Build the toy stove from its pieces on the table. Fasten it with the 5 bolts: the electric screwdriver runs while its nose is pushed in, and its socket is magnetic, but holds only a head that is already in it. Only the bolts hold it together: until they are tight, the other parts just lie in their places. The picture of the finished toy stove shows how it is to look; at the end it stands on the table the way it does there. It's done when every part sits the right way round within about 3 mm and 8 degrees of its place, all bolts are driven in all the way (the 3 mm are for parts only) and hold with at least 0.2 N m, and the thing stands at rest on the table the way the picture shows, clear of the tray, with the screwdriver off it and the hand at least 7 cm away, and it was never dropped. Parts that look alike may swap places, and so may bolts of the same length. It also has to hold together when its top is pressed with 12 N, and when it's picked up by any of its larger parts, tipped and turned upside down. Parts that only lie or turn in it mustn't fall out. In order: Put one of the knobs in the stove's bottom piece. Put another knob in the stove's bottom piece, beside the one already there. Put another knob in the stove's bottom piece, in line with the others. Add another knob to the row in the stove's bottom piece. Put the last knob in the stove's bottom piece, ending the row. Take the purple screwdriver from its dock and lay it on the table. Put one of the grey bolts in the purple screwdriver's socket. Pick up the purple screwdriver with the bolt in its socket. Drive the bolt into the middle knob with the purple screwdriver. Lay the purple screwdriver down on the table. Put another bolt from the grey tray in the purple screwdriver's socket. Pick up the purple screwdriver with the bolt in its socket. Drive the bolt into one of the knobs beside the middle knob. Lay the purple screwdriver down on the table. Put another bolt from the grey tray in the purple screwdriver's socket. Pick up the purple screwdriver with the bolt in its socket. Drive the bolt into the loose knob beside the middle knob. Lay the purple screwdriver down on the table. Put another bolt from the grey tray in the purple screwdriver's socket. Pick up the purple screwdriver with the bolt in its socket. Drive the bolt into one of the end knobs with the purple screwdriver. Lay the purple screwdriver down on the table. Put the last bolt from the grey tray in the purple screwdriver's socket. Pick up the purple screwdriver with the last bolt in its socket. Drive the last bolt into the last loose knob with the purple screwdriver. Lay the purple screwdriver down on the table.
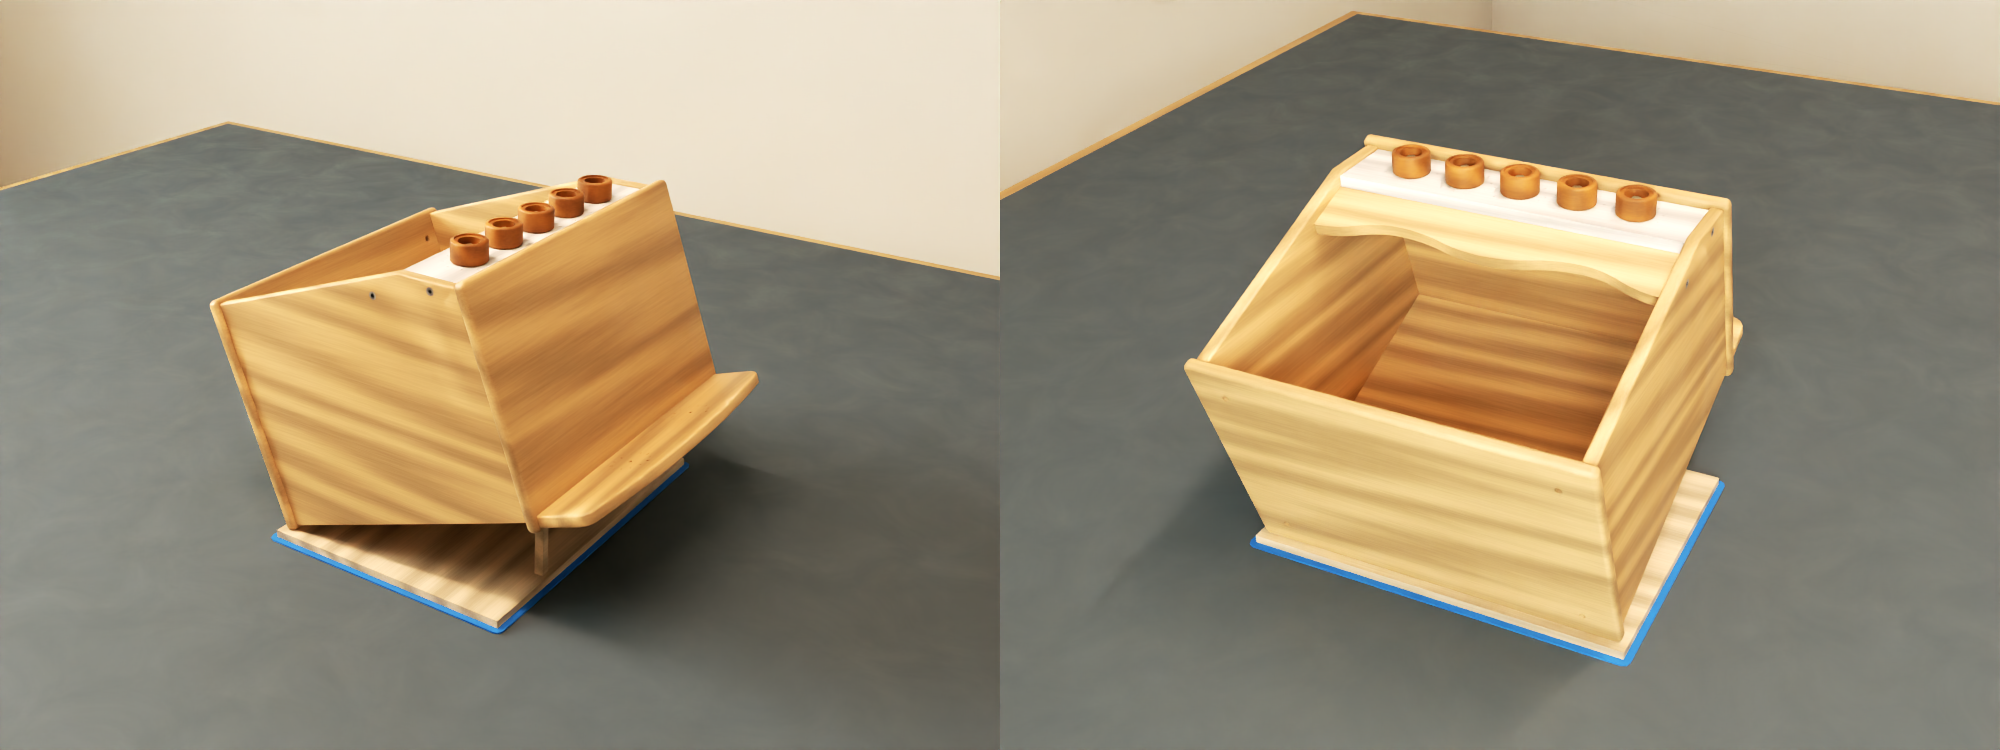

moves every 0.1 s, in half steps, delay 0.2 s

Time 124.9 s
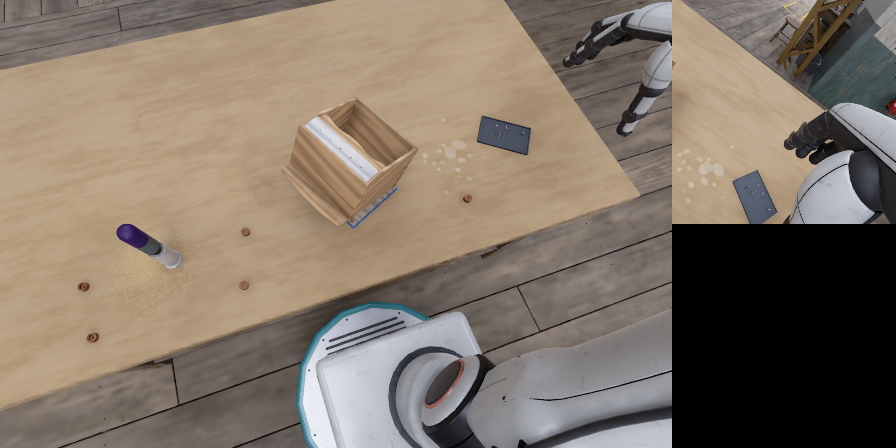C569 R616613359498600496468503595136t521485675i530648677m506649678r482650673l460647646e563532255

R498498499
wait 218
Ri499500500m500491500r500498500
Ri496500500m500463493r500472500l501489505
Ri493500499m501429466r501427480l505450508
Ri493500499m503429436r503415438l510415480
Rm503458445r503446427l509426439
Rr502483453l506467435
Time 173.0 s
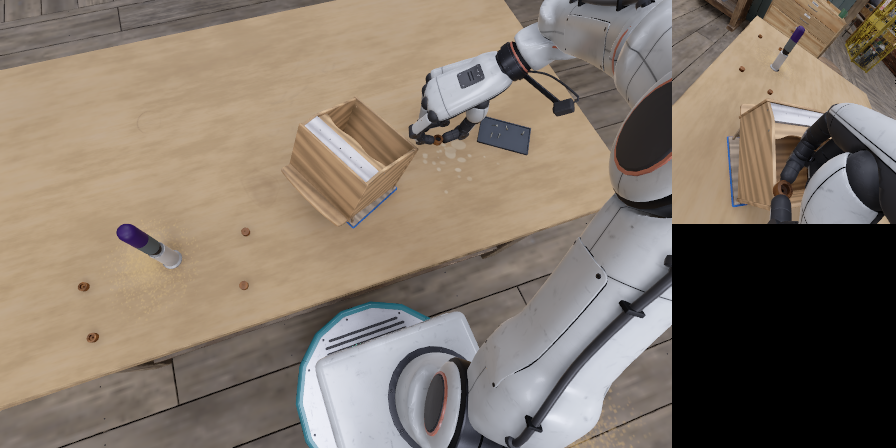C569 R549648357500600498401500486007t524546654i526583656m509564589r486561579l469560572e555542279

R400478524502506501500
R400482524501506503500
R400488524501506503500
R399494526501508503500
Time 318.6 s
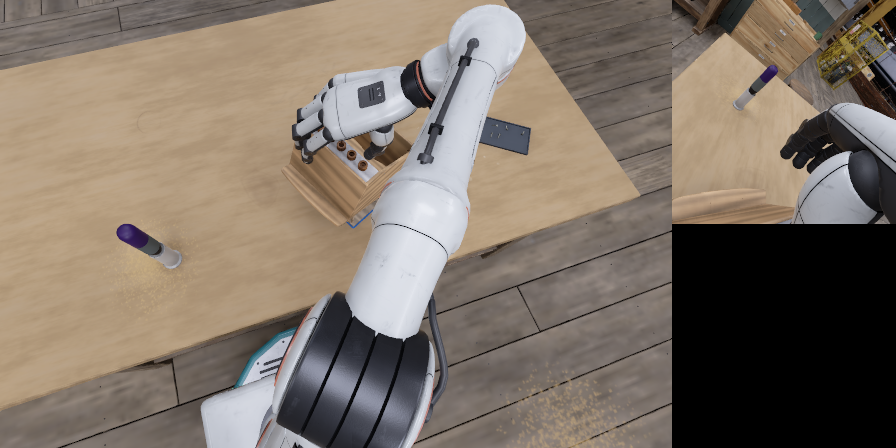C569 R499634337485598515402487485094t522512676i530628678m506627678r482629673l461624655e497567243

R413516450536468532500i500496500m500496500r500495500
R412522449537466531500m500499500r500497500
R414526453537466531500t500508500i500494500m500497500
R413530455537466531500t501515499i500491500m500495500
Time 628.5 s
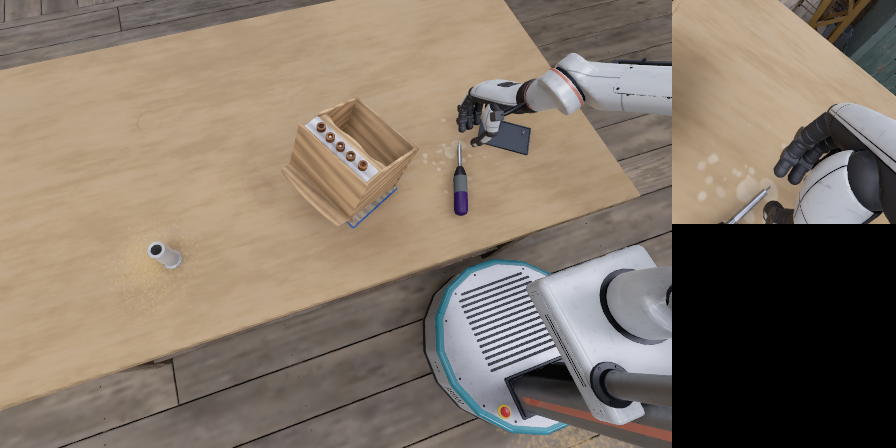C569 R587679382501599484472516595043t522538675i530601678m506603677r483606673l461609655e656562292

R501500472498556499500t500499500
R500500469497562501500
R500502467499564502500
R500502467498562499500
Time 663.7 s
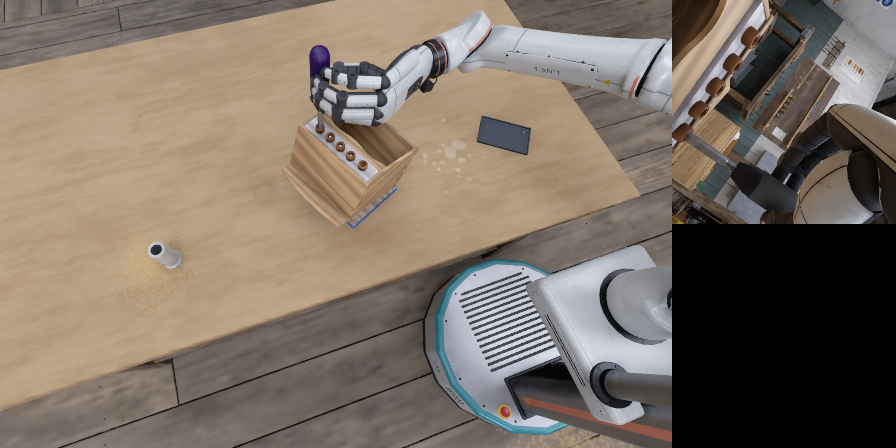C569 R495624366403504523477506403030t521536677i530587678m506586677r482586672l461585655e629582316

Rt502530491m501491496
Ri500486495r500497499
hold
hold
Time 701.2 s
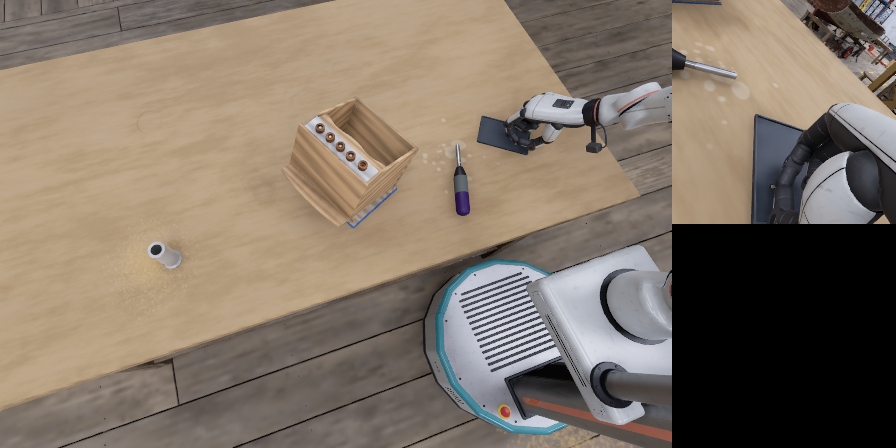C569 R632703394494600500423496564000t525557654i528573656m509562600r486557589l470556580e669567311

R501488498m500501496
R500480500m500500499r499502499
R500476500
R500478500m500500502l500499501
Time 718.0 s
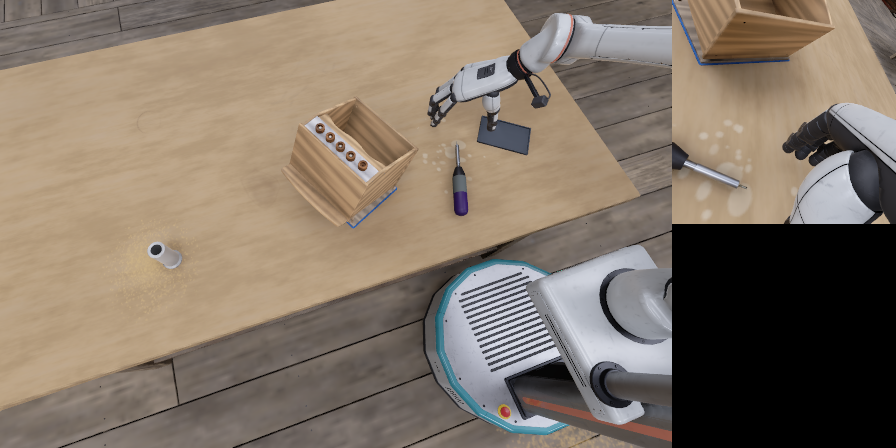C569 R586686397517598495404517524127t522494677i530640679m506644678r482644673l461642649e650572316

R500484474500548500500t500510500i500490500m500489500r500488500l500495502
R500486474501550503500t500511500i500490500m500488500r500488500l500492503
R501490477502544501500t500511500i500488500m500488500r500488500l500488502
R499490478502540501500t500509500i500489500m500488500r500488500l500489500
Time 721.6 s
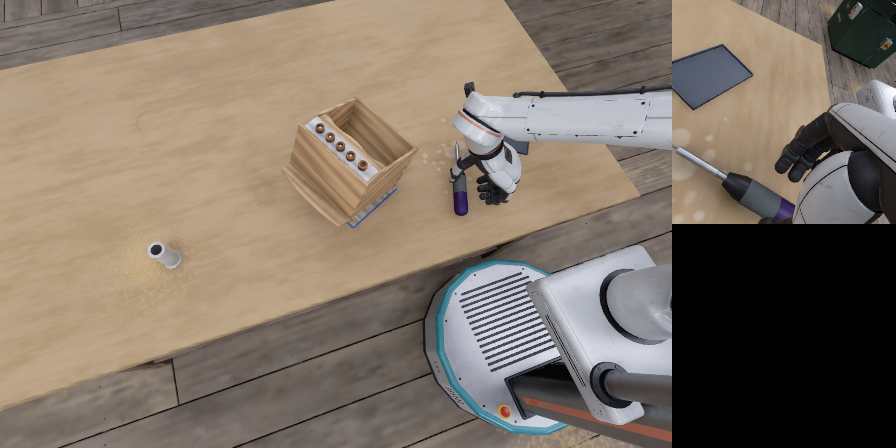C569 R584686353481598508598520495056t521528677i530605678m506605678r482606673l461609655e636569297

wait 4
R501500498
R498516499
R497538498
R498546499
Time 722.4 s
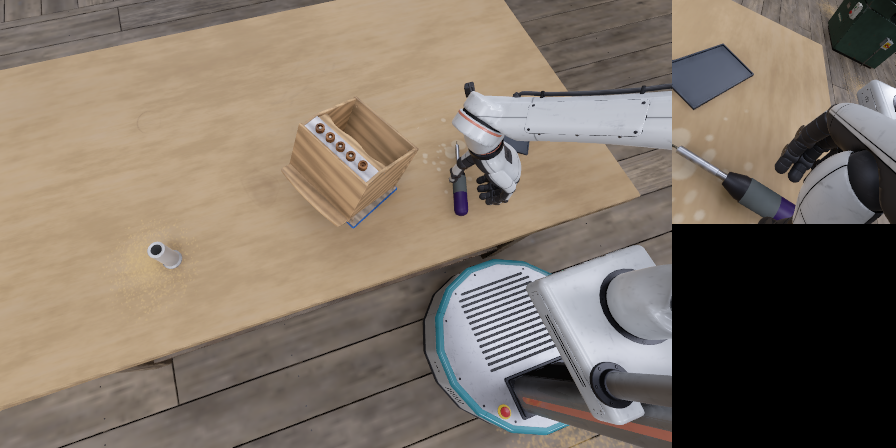C569 R583686353481598508598520495056t521528677i530605678m506605678r482606673l461609655e636569297

R500540500
R503528499
R503518499
R503510499
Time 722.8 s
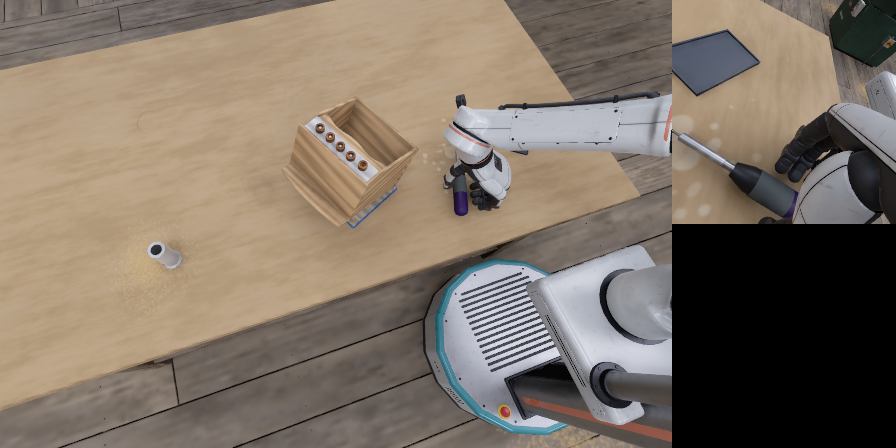C569 R582696353481598508598519495056t521528677i530605678m506605678r482606673l461609655e632572300

hold
Rt500504500i500497501m500497501r500496500l500496500
Rt500506500i500496501m500496501r500495500l500495500
Ri500495500m500496500r500495500l500495500
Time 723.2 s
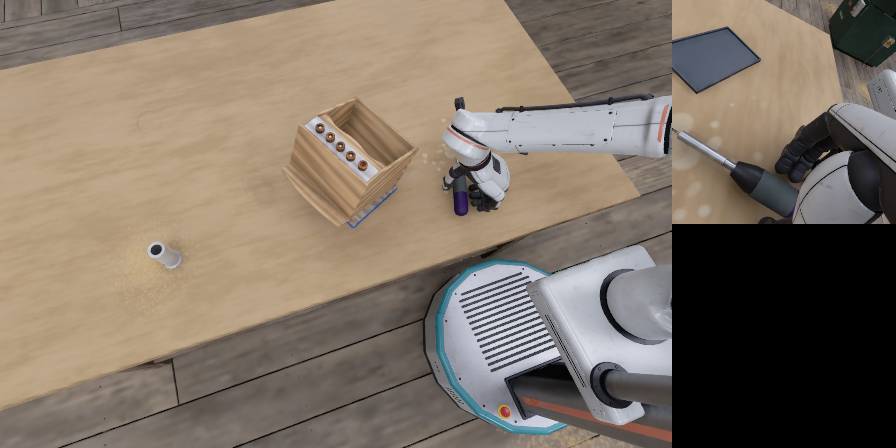C569 R583697353481598508598519495055t521528677i530604678m506604677r482606673l461609655e631573300

Rt500505500i500493500m500495500r500495500l500495500
Rt500504500m500495500r500495500l500495500
Rt500504500i500494500m500495500r500495500l500495500
Rt500505500i500493500m500495500r500495500l500495500
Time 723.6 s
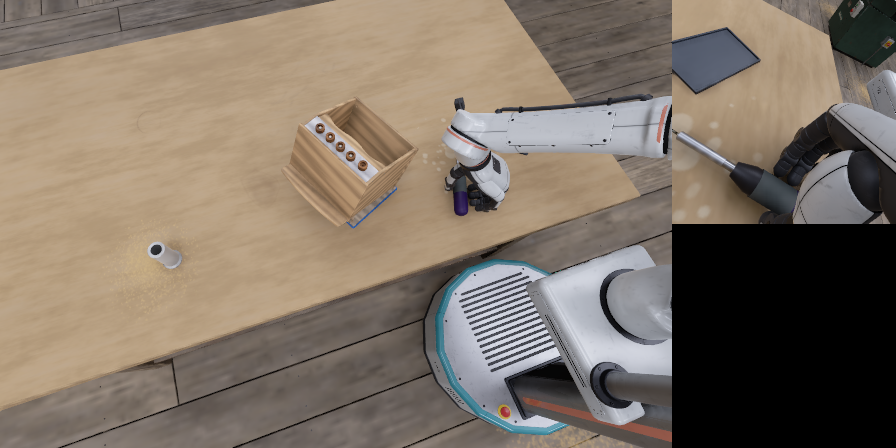C569 R583697353482598508598519495043t522534677i530598678m506598678r482599673l461602655e631573301

Rt500505500i500493500m500495500r500495500l500495500
Rt500505500i500497500m500499500r500495500l500495500
Rt500507498i500495498m500498499r500499500l500494500
Rt501518495i500490497m500496498r500497499
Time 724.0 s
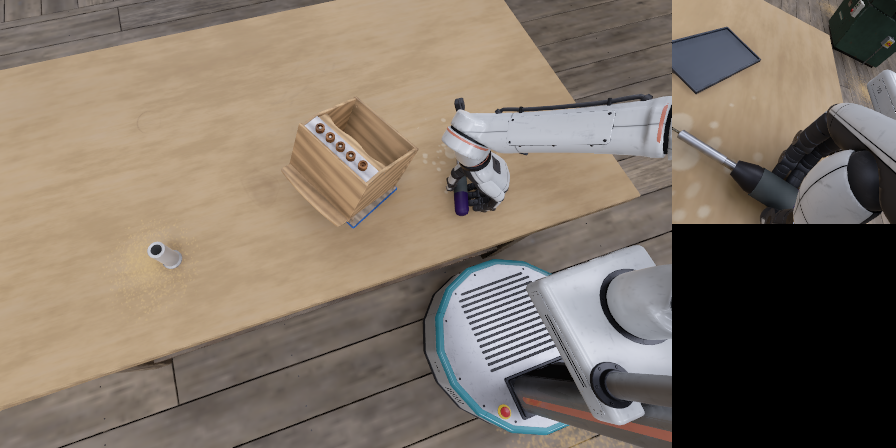C569 R583697353482598508598519495033t522538677i530593679m506593678r482593673l461595655e631573300

Rt502527491i500485495m500493497r500496499
Rt502528491i499485495
Ri499484495m500492497l500499500
Rr501495499
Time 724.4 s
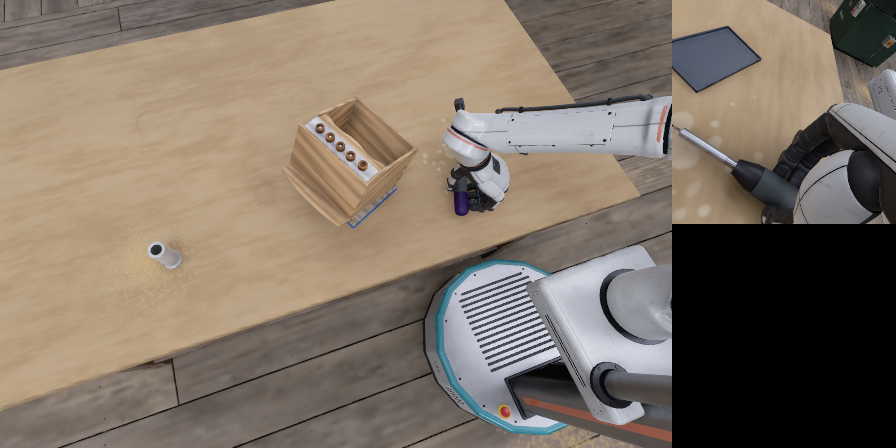C569 R583697353481598508598519495030t522541676i530592678m506593677r482592673l461590655e631573301

Ri500483496m500492498
hold
hold
hold
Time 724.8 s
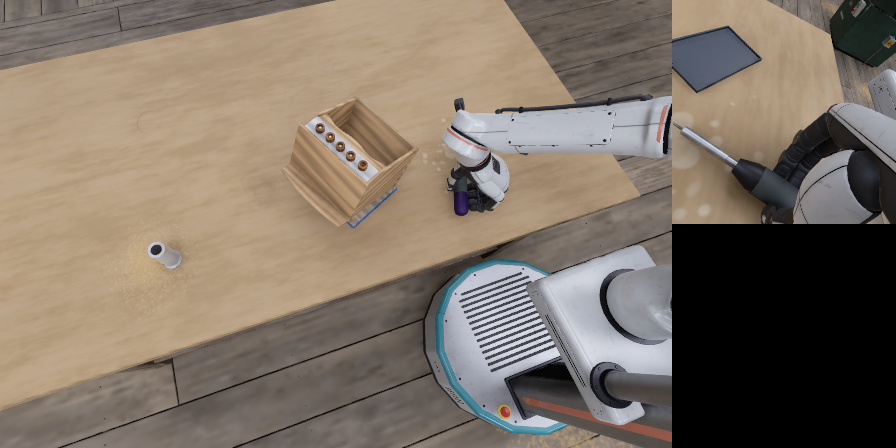C569 R583697353481598508598519495030t523541676i530592678m506592678r483592673l461589655e631573301

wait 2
Rt500528491
R502500501
R502494501
R502488501
R500478500t500527491i499483495
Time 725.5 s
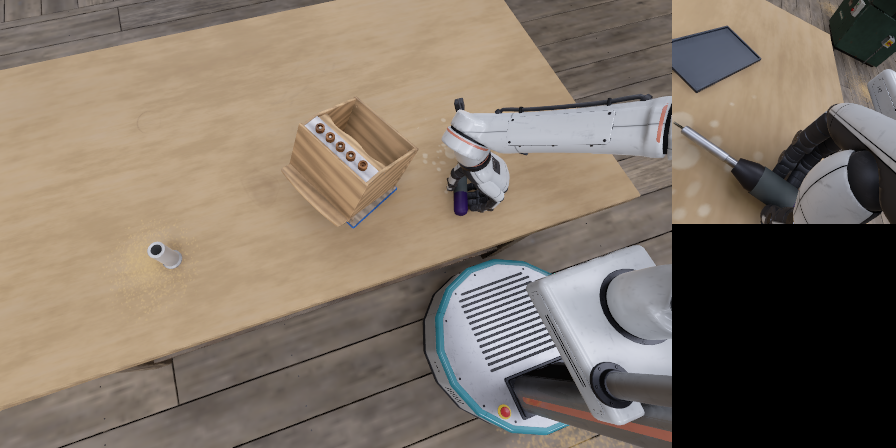C569 R583697353481598508598519495030t523541676i530592678m506592678r483591673l461589655e631573301

R501468498
R503462499
R503466499
R503480499
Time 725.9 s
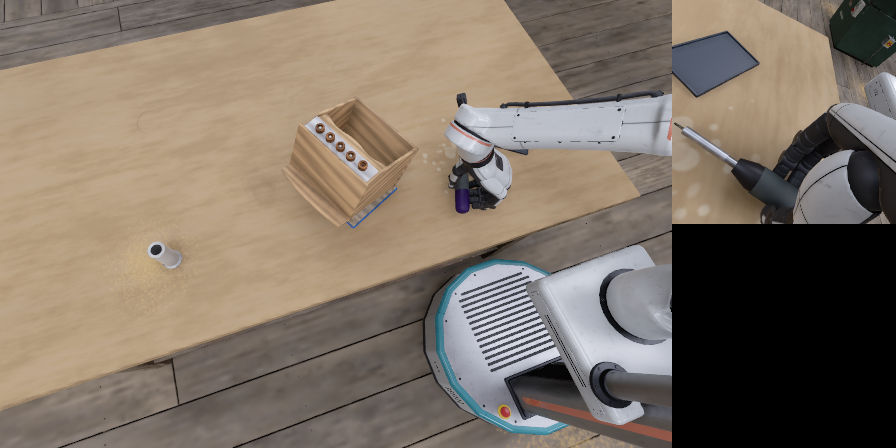C569 R583693353481598507598520495030t523541676i530592678m505592678r483591673l461589655e632572300

hold
Rt499527491r500495498
hold
hold
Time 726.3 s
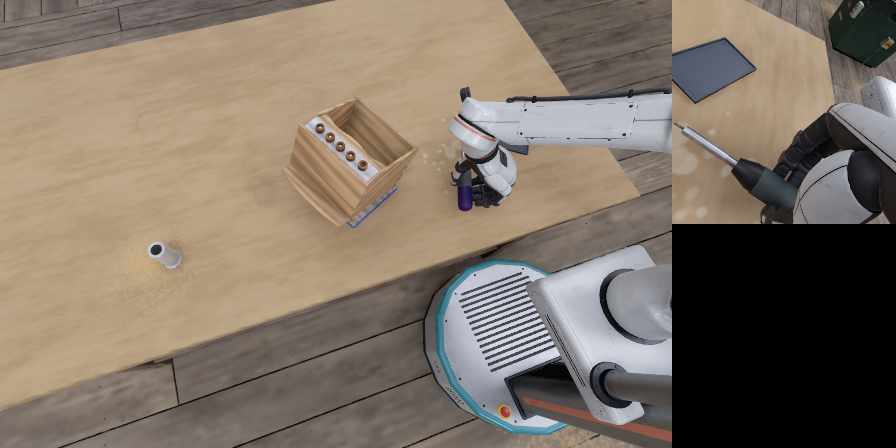C569 R583690353481598507598520495030t523541676i530592678m505592678r483591673l461589655e634571298

Rr500497499
hold
hold
hold
hold
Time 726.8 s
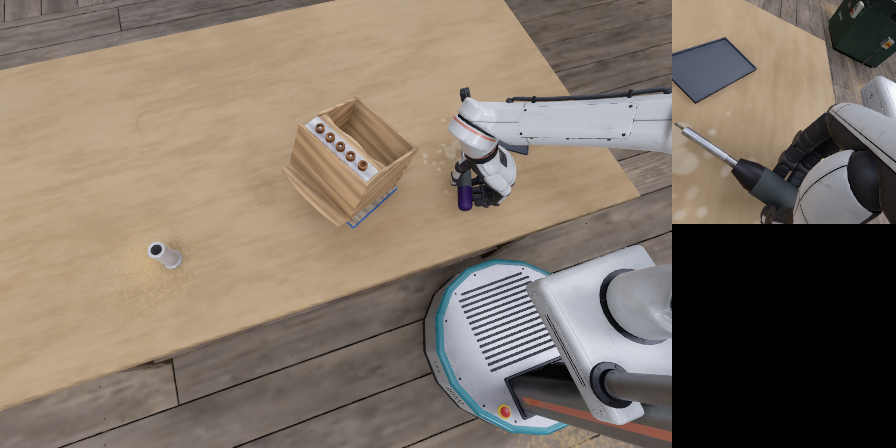C569 R583690353481598507598520495030t523541676i530592678m505592678r482591673l461589655e634571298

hold
R503494499t499527491m501493497
R501478498
R498456499t498527492
R489428498498504503500
R481410497493508507500
R472400499489514514500t499527491r501496499
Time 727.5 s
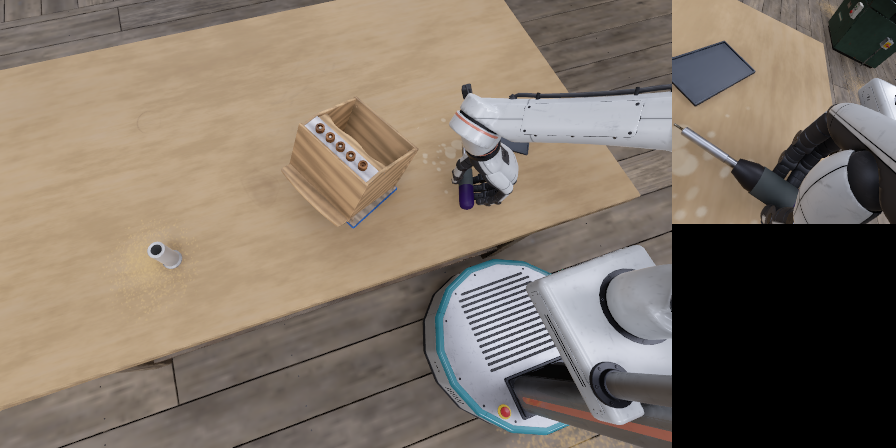C569 R582685353481598508598520495030t522541676i530592678m506592678r482591673l461589655e635570297

R468402499483518520500
R462406497480522525500
R454412495477524528500
R449416494475528532500
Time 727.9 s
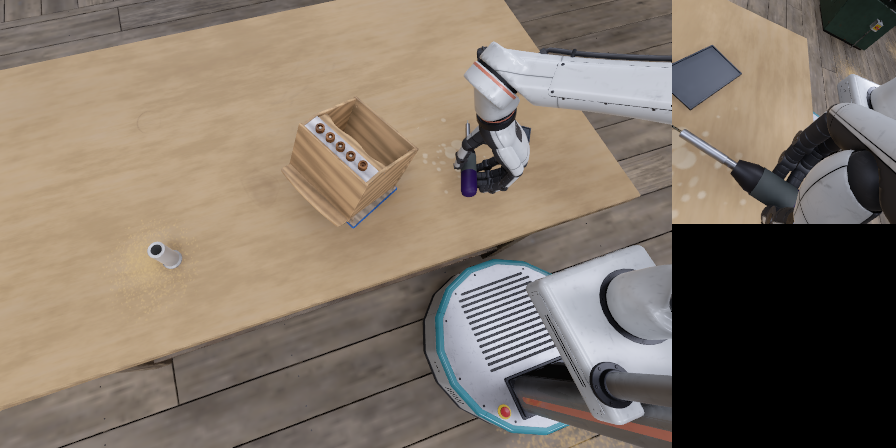C569 R576665353472596502595528483030t522541677i530592678m506592678r482592673l461589655e640567296

R447416495470530536500
R447422495469530537500
R443424493468534539500
R440430490467536541500
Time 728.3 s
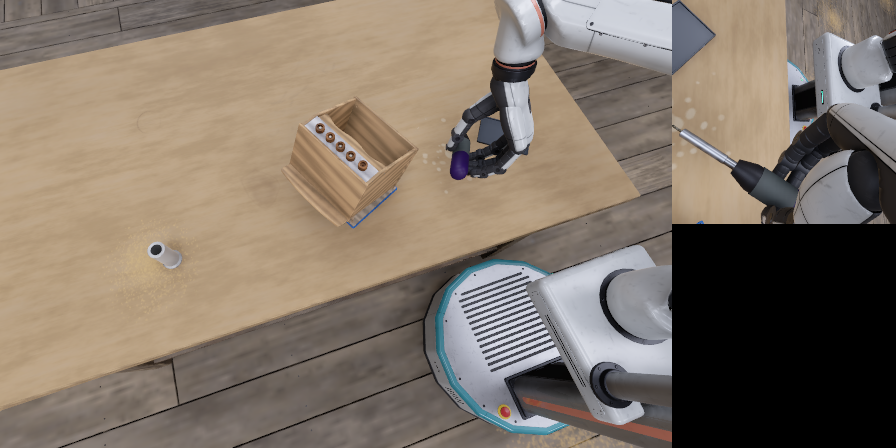C569 R565647352451587492581542458030t522541676i530592678m506592678r483592673l461589655e643567299

R438434489469534542500
R438436489469534542500
R439438488468536544500
R440442486468536544500
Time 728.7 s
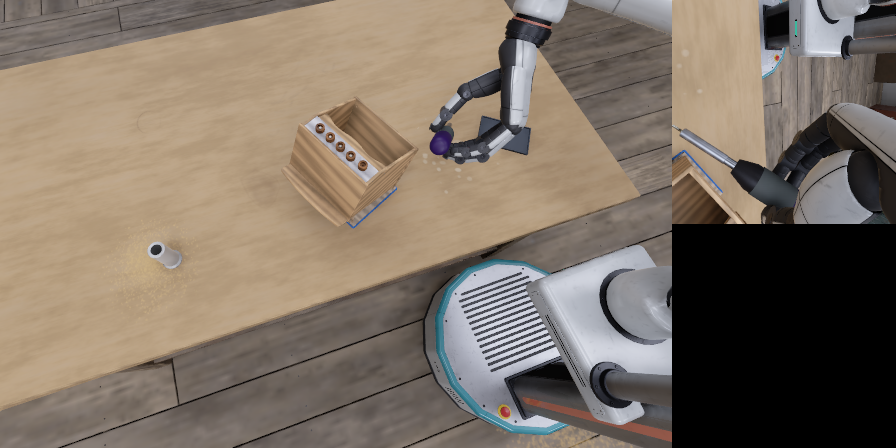C569 R552632350427567489554547430030t522541676i530592678m506592678r483591673l461589655e645567302

R439446485468536544500m500493498
R436450486466536543500
R434454485466536543500
R437462484470534540500
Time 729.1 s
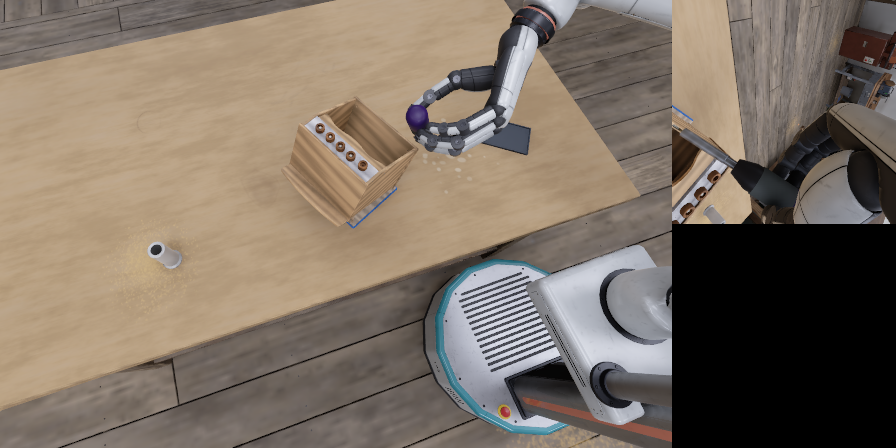C569 R537620347409542498519537409030t522541676i530592678m506592678r483591673l461589655e649565300

R442472487472532537500
R451488488478526531500
R461504490484518521500
R478518493493510512500
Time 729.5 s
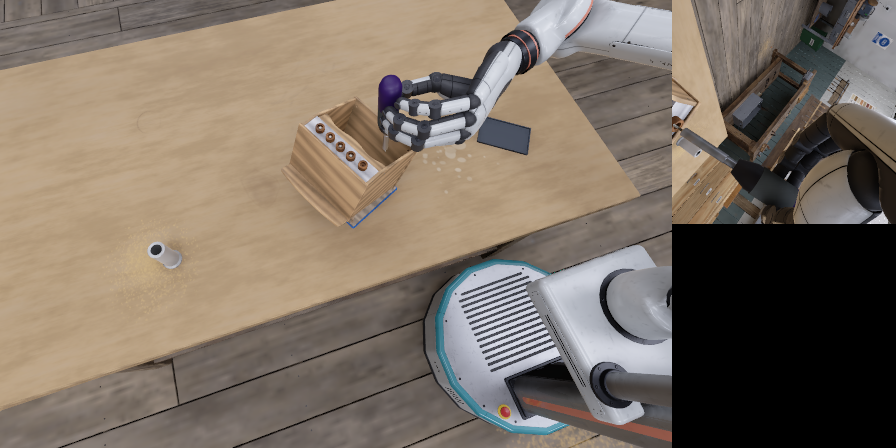C569 R523612344403517515488515402029t522541676i530592678m506592678r483591673l461589655e651564296

R495526497
R503520499499502502500
R503506499
hold
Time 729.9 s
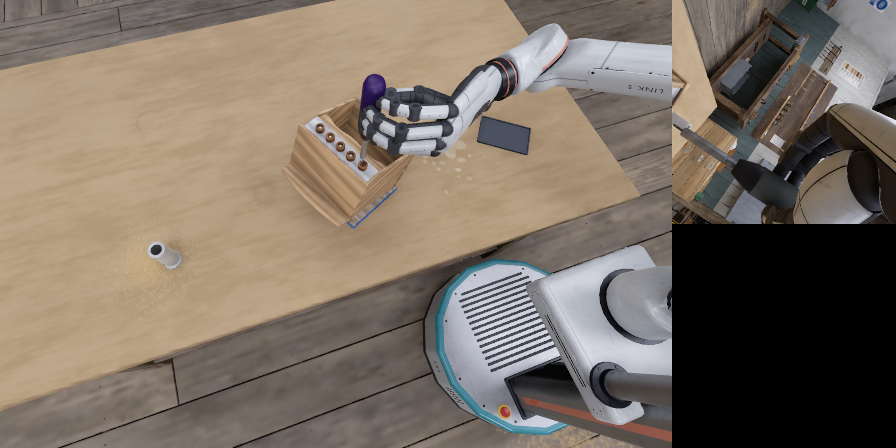C569 R517616343403509523478506403029t522541676i530592678m506592678r483591673l461589655e649564296

hold
hold
hold
hold
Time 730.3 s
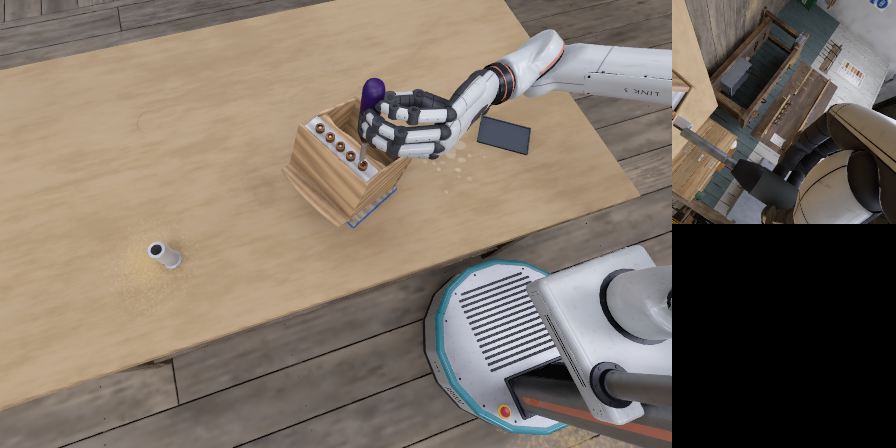C569 R517617343403508523477506403029t522541676i530592678m506592678r483591673l461589655e649564296

hold
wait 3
R506498499
R510502499499500502500
R513502499
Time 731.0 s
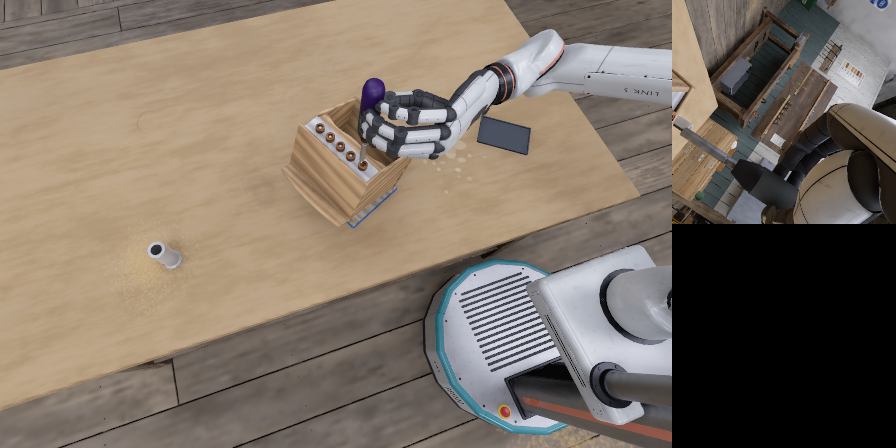C569 R517617343403509523477506403029t522541676i530592678m506592678r483591673l461589655e649564296

R510504499499500502500
R504504500
R504506500
R506502499
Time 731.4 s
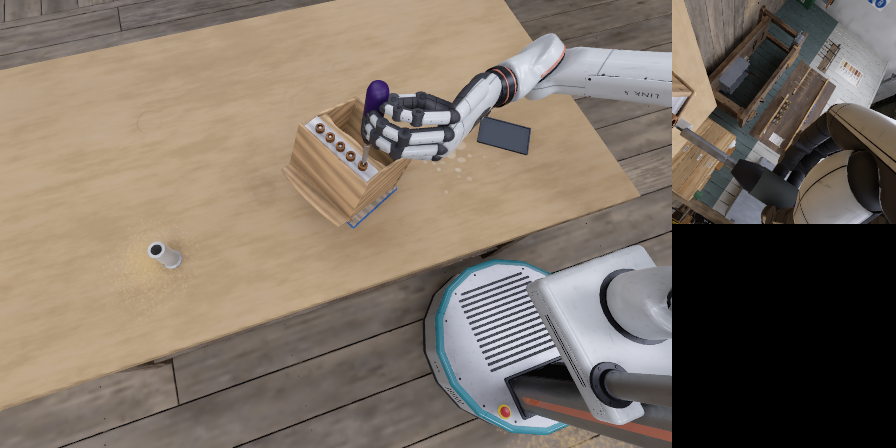C569 R518618343403508523477505403029t522541676i530592678m506592678r483591673l461589655e649564296

R503500502
R500498504
R495498504
R493496500
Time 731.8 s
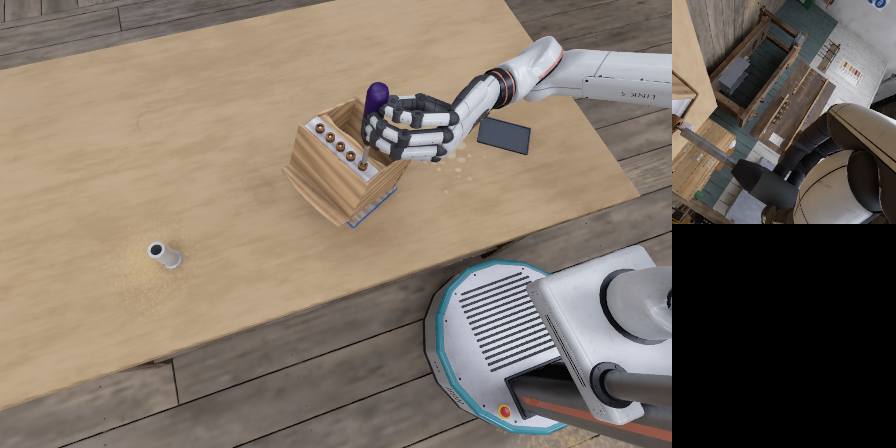C569 R518619344403508523477505403029t522541676i530592678m506592678r483591673l461589655e649565297

R494496494
R497496489
R503496488
R509496489
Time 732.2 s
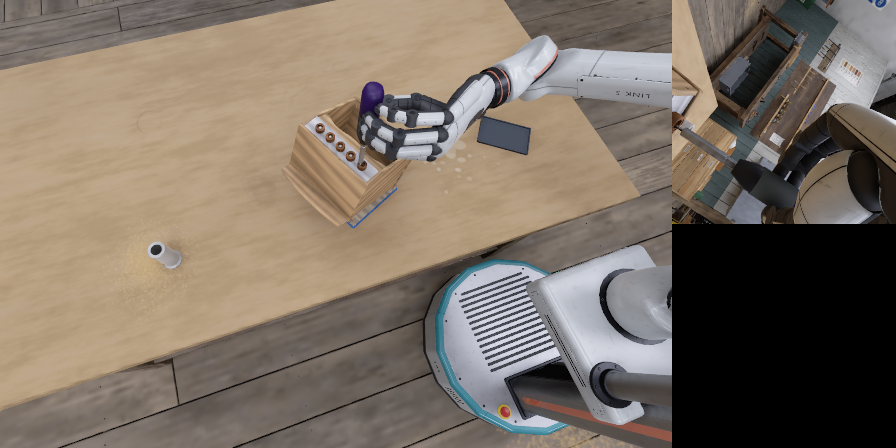C569 R517620344403508523477505403029t522541676i530592678m506592678r483591673l461589655e647565297

R511496493
R513496499
R511496505
R507496507
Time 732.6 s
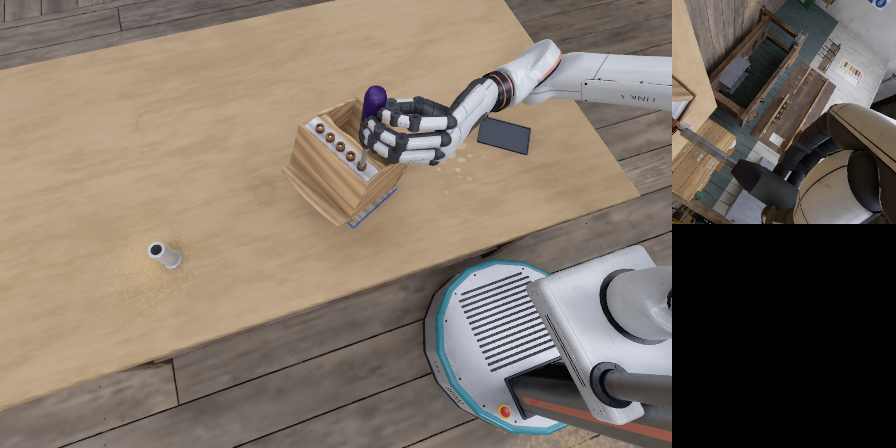C569 R518620342403508523477505403029t522541676i530592678m506592678r483591673l461589655e649564296

R501496506
R496496500
R497498498
hold
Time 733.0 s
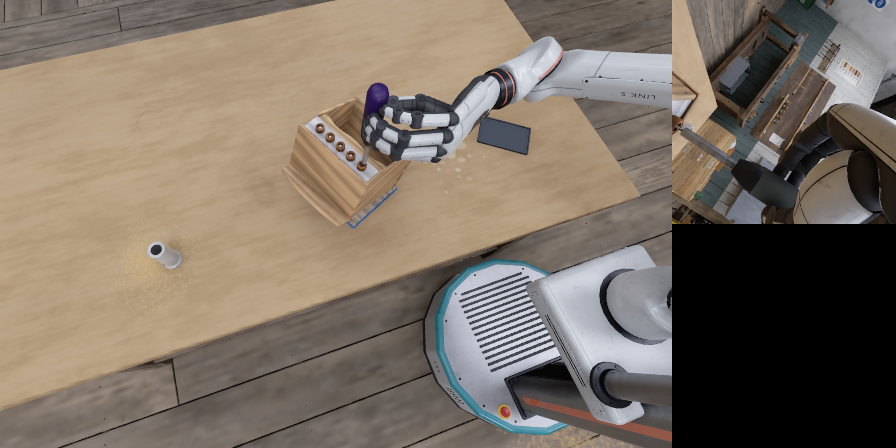C569 R518620344403508523477505403029t522541676i530592678m506592678r483591673l461589655e649565297

R503500499
hold
R504500498
R504500498
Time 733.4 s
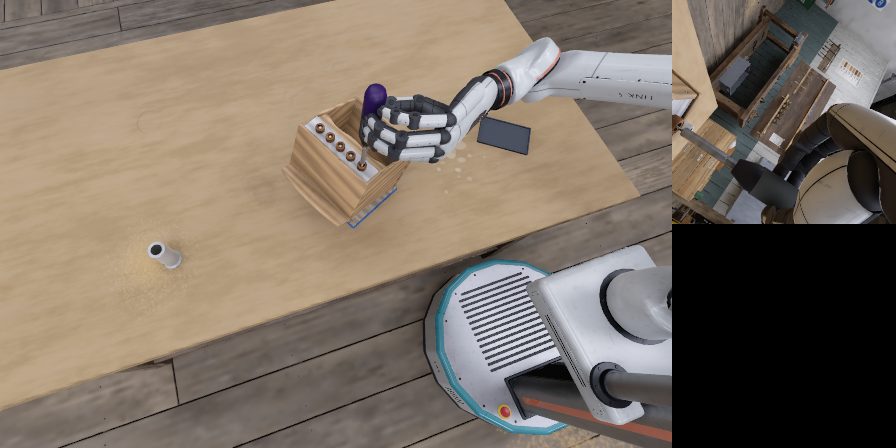C569 R518620343403508523477505403029t522541676i530592678m506592678r483591673l461589655e648565297

R503500499
R501500498
hold
R504500498
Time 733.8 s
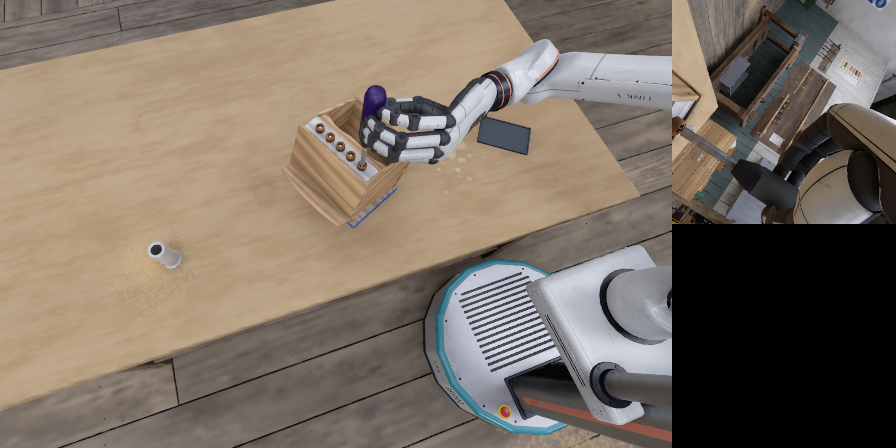C569 R518621343403508523477505403029t522541676i530592678m506592678r483591673l461589655e648565297

hold
R503500499t499526492
hold
R503500499
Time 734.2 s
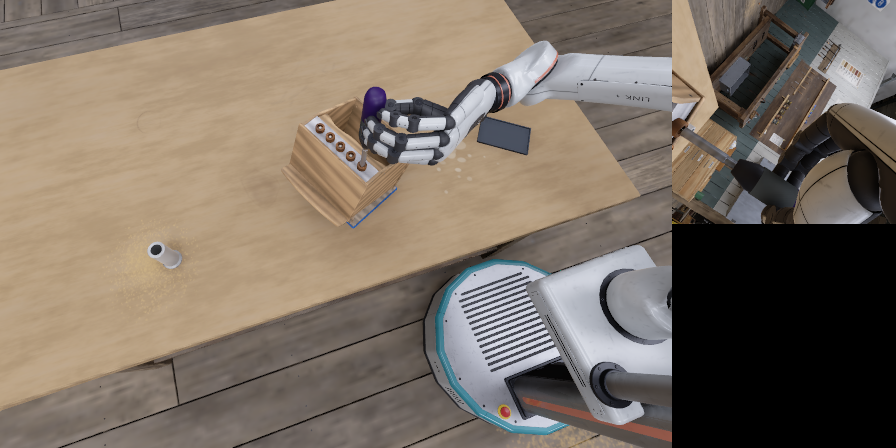C569 R518621343403508523477505403029t522541676i530592678m506592678r483591673l461589655e648565297

hold
R503500499
R503502499
R503496499
hold
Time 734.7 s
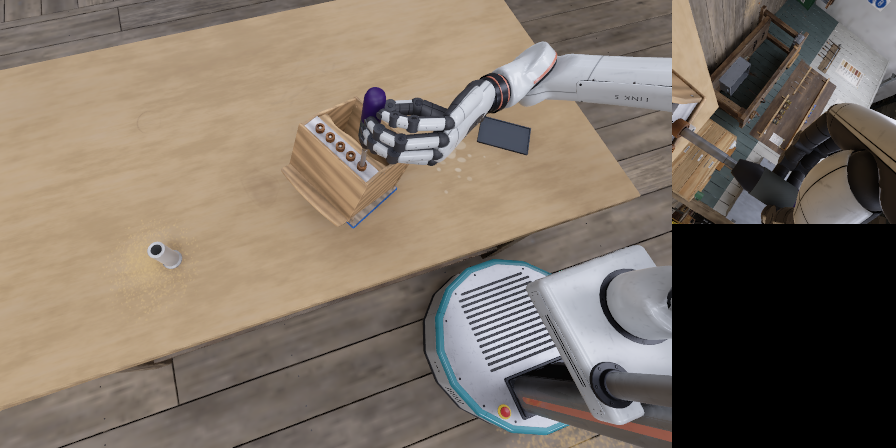C569 R518622343403508523477505403029t522541676i530592678m506592678r483591673l461589655e647565298

hold
hold
hold
hold
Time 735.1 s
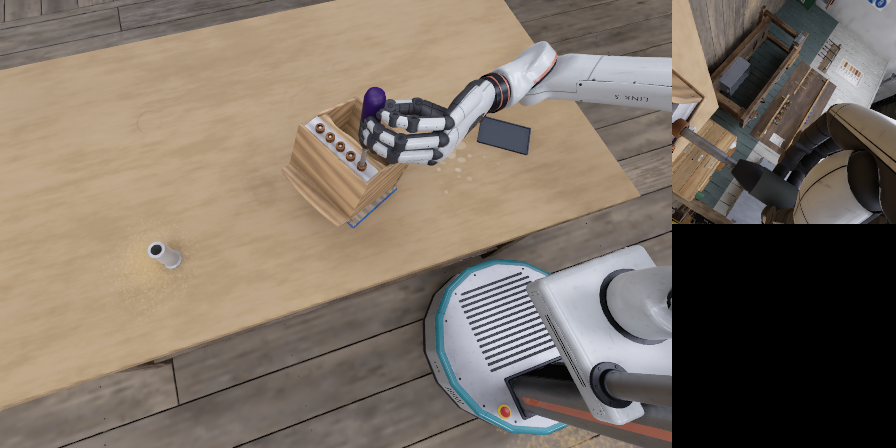C569 R518622343403508523477505403029t522541676i530592678m506592678r483591673l461589655e647565297

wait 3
Rr500496498
hold
hold
R501496498r500497499
R498496499
R499496497
R502498497
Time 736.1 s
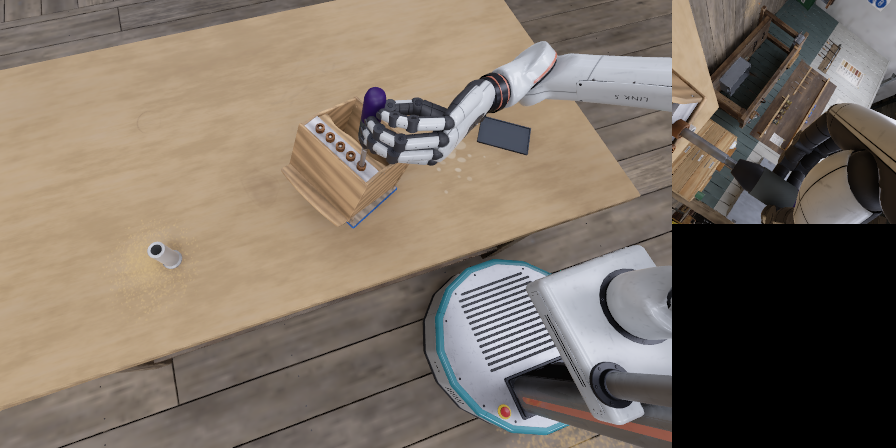C569 R518622344403508523477505403029t522541676i530592678m506591678r482591672l461589655e647565298

R506498494
R507498497
R507496500
R507498504
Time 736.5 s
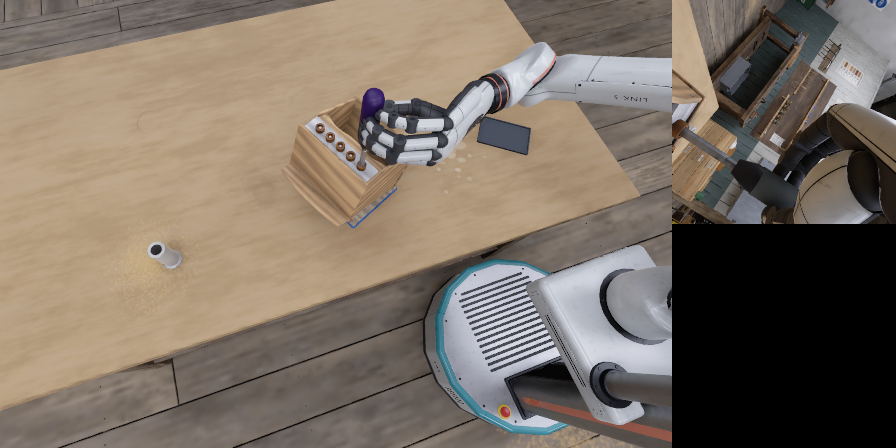C569 R517622343403508523477505403029t522541676i530592678m506592678r482591672l461589655e647565297

R501498506
R497498505
R497498501
R498498496
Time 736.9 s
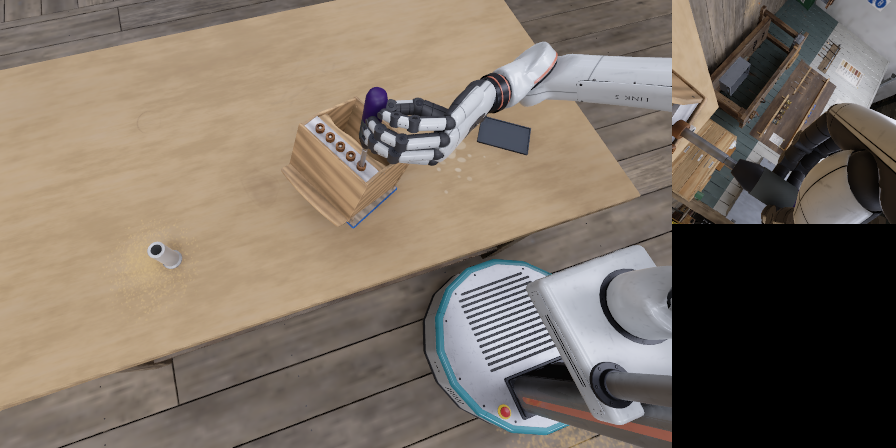C569 R518622344403508523477505403029t522541676i530592678m506591678r482591672l461589655e647565298

R500496493
R503496492
R507496493
R509496496
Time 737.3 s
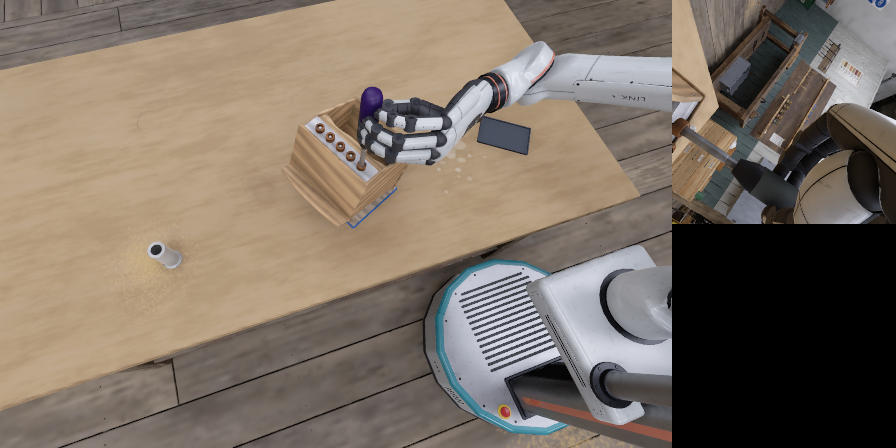C569 R517622343403508523477505403029t522541676i530592678m506592678r482591672l461589655e647565298

R509496501
R507496504
R501496506
R498496503
